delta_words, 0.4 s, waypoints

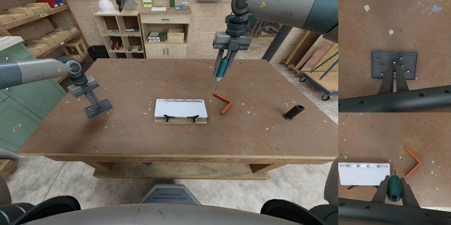R 246 309 504, 1 100 0, 99 -1 -15, 32. L -453 525 497, 0 100 -1, 64 0 77, 8. Base. Camera 554, 0 77 64, 100 0 0

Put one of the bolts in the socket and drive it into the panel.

R left 54 down 4 away 8 ccw 8 close 32 L up 1 ccw 1 open 1 B500500500
